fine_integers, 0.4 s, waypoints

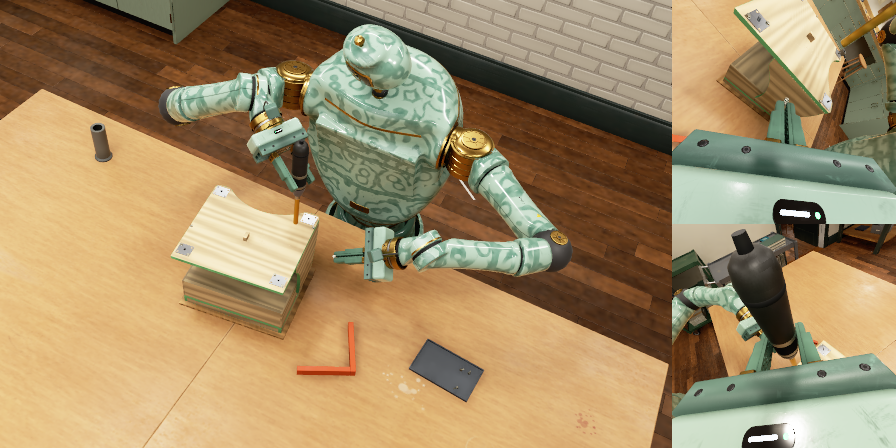R 524 -6 406, 39 80 -46, 90 -44 1, 31. L 510 96 210, 12 -85 -52, -79 -40 47, 2. Camera 1436 442 1442, -61 -24 -75, -45 89 8
52422,-630,40603,-19415,-12244,-11925,3139,51006,9592,21007,19925,-9069,6650,220

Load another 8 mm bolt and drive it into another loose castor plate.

52368,-679,40679,-19398,-12242,-11943,2189,51610,3528,24782,15689,-13074,11187,424
